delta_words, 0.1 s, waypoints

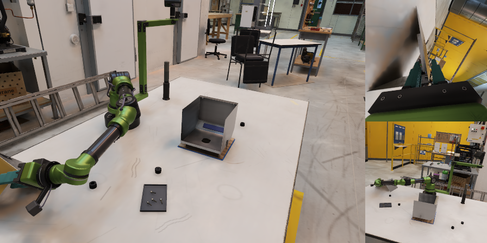R -452 465 524, -94 31 15, -35 -78 -52, 28. Camera 563, 2 45 90, 100 -5 0

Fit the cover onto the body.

R left 23 down 8 away 4 tipaway 0
